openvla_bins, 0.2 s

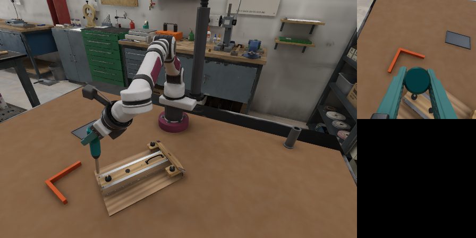R -254 52 529, -69 37 62, 39 -53 75, 34. Camera 599, 4 -83 -55

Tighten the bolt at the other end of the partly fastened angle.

132 108 124 125 131 123 80
